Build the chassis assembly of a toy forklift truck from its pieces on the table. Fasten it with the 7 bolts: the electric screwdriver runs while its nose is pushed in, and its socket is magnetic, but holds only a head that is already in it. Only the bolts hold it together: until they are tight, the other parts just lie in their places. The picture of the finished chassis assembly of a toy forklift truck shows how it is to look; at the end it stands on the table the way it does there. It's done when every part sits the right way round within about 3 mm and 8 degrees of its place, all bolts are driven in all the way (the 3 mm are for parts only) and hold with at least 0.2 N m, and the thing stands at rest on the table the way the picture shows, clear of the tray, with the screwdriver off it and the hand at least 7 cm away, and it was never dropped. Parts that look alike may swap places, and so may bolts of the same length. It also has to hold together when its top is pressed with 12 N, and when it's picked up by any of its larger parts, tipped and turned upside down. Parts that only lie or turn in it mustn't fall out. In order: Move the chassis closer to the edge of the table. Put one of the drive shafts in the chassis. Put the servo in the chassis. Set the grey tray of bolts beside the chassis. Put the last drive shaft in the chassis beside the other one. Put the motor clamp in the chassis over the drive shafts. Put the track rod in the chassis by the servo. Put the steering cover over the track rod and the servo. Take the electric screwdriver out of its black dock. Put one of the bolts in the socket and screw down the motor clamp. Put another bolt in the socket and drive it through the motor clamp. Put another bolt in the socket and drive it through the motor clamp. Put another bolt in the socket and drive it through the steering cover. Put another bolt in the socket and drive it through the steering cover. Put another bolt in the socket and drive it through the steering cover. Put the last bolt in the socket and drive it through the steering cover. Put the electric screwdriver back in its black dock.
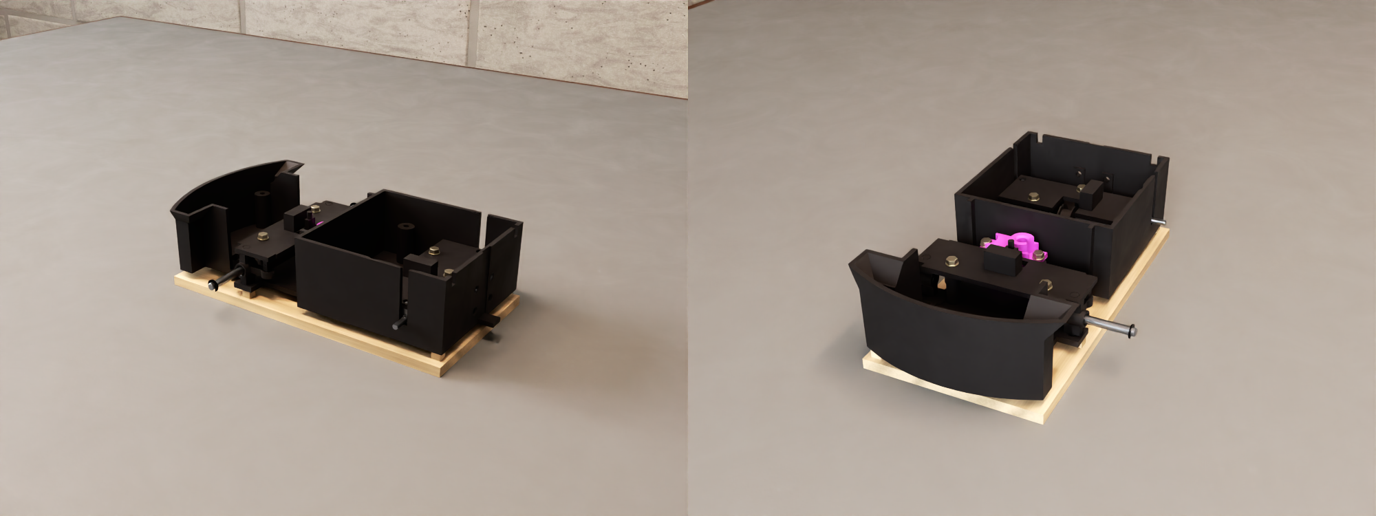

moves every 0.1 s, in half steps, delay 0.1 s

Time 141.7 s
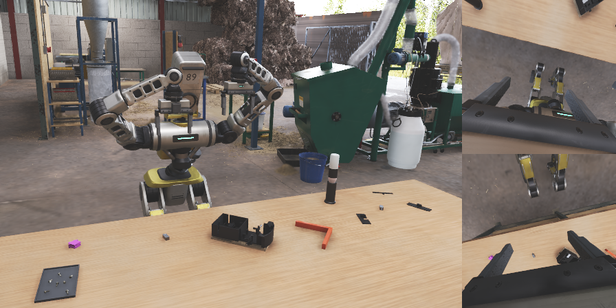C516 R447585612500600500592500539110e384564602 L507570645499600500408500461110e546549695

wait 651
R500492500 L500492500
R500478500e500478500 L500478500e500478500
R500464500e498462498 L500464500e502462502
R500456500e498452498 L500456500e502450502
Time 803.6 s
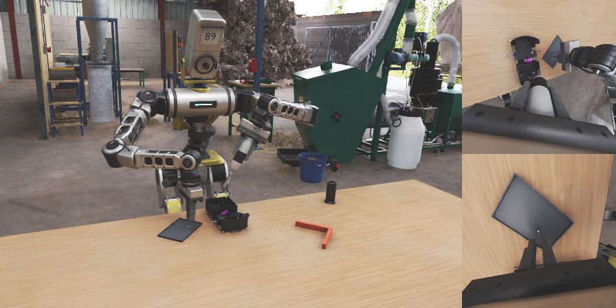C516 R468653566500600500454500589007e399599587 L510600590456588483411455498036e580570651

R498524500500502500500
R500520500
R500518500
hold
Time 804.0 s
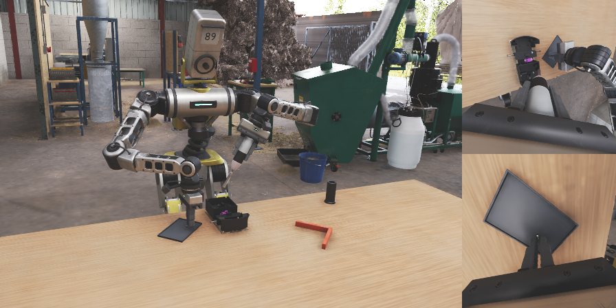C516 R468658566500600501455499589007e399601588 L510600590456588483411455498036e580570651

R500502502500500500493
hold
hold
hold
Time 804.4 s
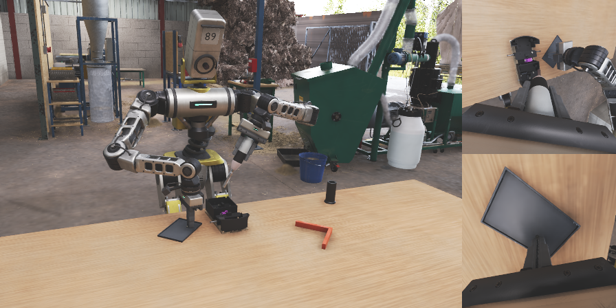C516 R468658566500600500455500589002e399601588 L510600590456588483411455498036e580570651

hold
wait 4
Re501510506
hold
R500492500
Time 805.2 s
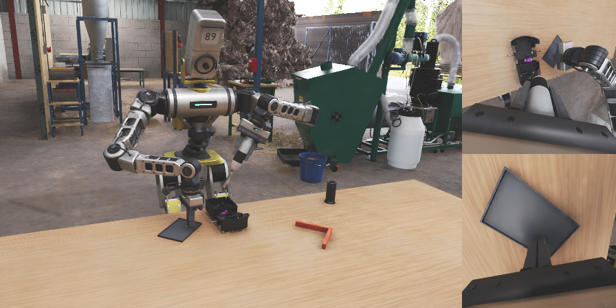C516 R468658566500600500455500589002e400602589 L510600590456588483411455498036e580570651

R500476500
R500456498500498500500
R500444500500496498500
R498442500501484496500
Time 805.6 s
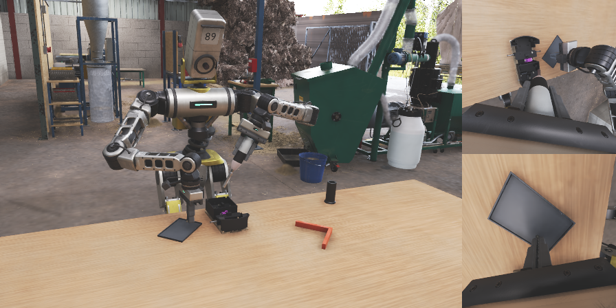C516 R468648566501600500452500588002e399600587 L510600590456588483411455498036e580570651

R496446501502466491500
R498460502503450487500
R498480502503440483500
R498496502500436480500
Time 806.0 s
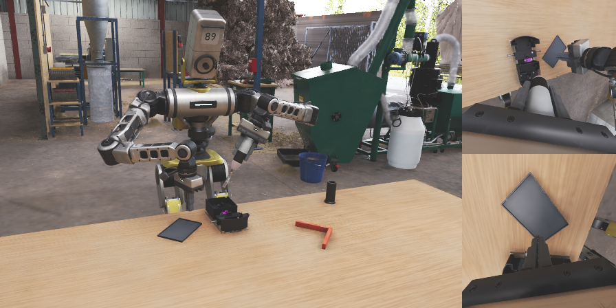C516 R467641566511599504422506563002e394595586 L510600590456588483411455498036e580570651

R498500500497434478500
R498498500495434477500
R498498502495434477500
R497500503491434475500
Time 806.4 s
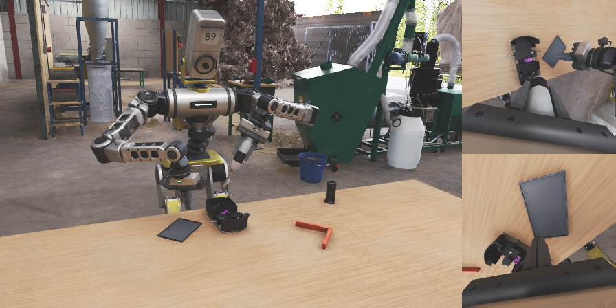C516 R467641567523597509405520524002e388595588 L510600590456588483411455498036e580570651

R496500501488436474500
R497498503486436474500
R496498501484436475500
R497498503482438473500
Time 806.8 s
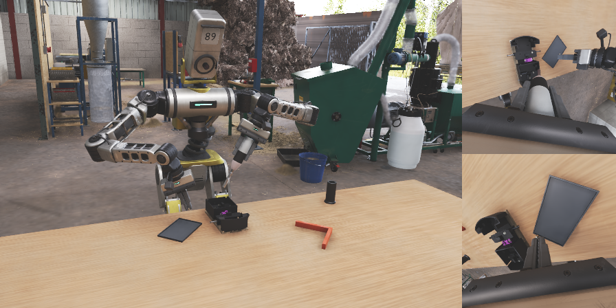C516 R466641567536592514411539474002e382594591 L510600590456588483411455498036e580570651

R498498502480438472500
R497498503477440470500
R497496503477442470500
R497496503475442469500
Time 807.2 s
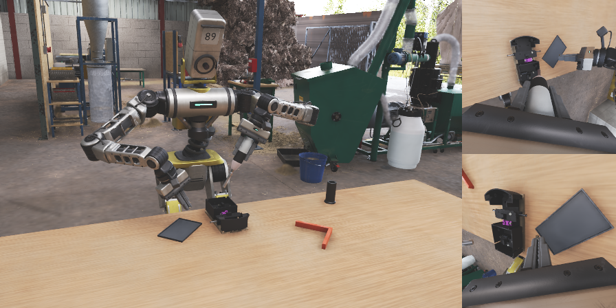C516 R466641567548585519443548433002e377595594 L510600590456588483411455498036e580570651

R498498500471442467500
R496500501469444468500 L493498497
R496498501469446468500 L477496489
R496496501466448466500 L458496476
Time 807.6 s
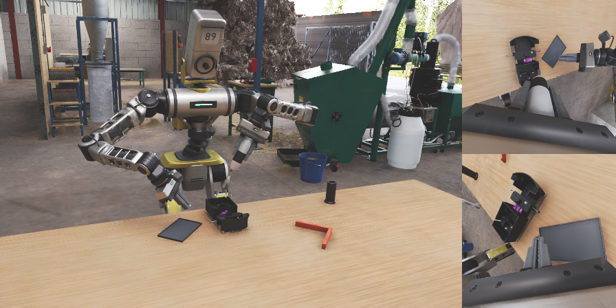C516 R465640568560577524488538408002e374596597 L507600589456588484411455498036e579570649

R496496501464450465500 L441494465
R497502503464454467500 L430496460
R497516503465458469500 L426502459
R496528501472468473500 L430514462498500500500
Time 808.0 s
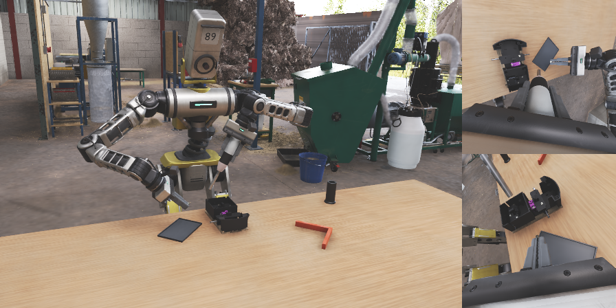C516 R464642568570566528531507405002e372599601 L491600579457589484410456498036e568569637

R498534500485482485500 L445528471
R500530500493492495500 L461538482
R502516502 L477534489
L489524496
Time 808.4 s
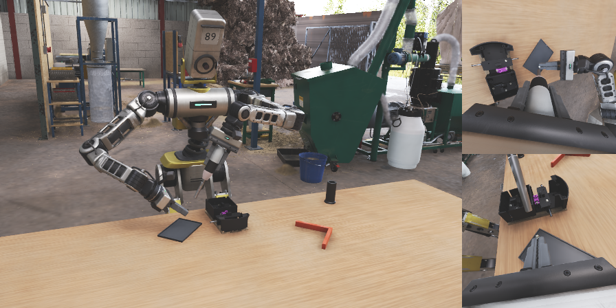C516 R464647568571564528536501407002e373602602 L484607575457589483410456498036e561572631

L496510499
hold
hold
hold
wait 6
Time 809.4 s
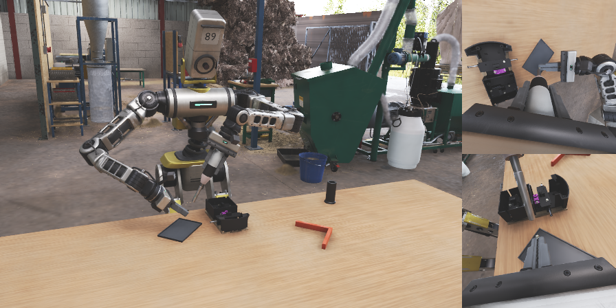C516 R464647568571564528536501407002e373602602 L483609575456588483410456498036e561573631

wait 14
R500498500
R507486503503500497500
R516474507505502495500
R520470508505502495500
R515474505
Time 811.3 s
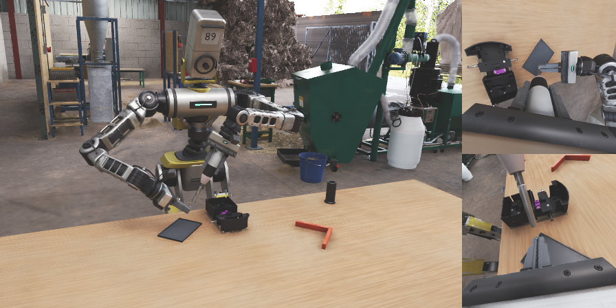C516 R467642569573562529535503407002e373602601 L483609575456588483410456498036e561573631

R509484502502500500500
R502492502
hold
hold
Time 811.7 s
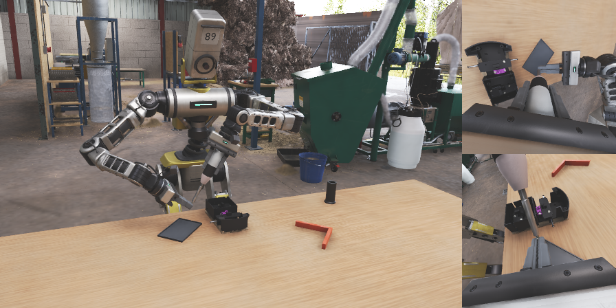C516 R468640569573561530535503407002e374602601 L483609575456588483410456498036e561573631

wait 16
R502498502
R502496502
R502494502
hold
hold
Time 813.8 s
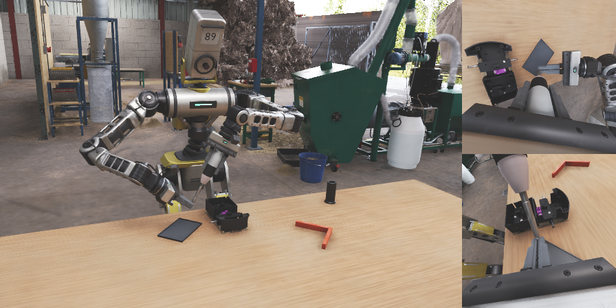C516 R468639570573561530536503407002e374601601 L483609575456588483410455498036e561573631

L500498500505492503500
L500498500511478506500
L500498500516468507500
L500498502516466507500
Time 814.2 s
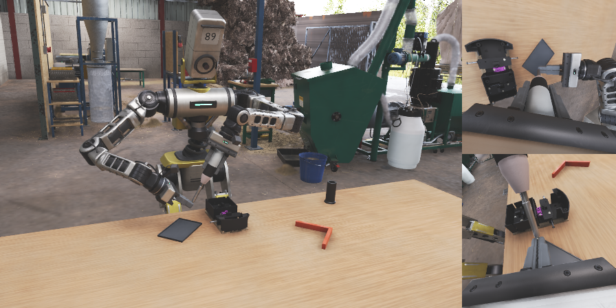C516 R468639570573561530536503407002e374601601 L483608575456588483412454485036e561573631

L500498502516466507500
L500498500516466507500
L500498500518466506500
L500498500516466507500
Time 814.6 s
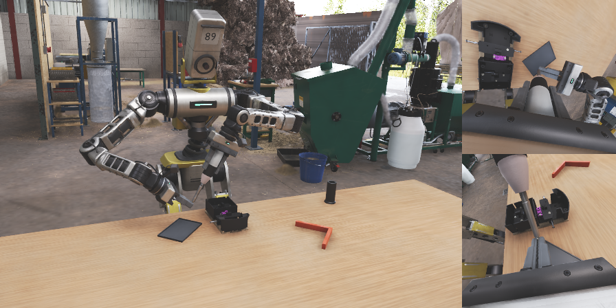C516 R468639570573561530535503407002e374601601 L483608575456588483422453458036e561573631

L500498500516468507500
L500498500516468507500
L500500500516466507500
L500500500516466507500
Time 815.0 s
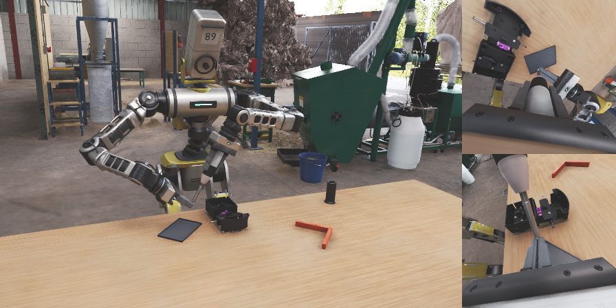C516 R468639570573561530535503407002e374601601 L483609575457589483441458431036e561573631

L500498500516466507500
R502498502 L500498500516466507500
L500498500516466507500
L500498500516466507500
